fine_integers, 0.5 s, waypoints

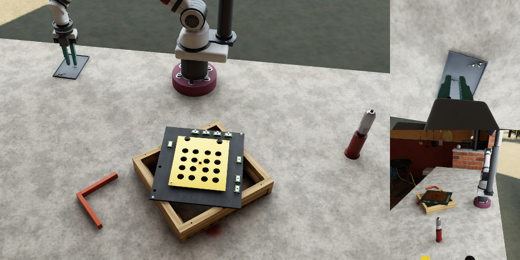R 3 -483 46, 0 -4 -100, 16 -99 4, 15. Camera 1135 169 966, -67 -10 -73, -15 99 0
297,-48264,4573,30898,2525,10,1524

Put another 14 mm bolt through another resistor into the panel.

-272,-48105,4660,29937,-6573,291,1524
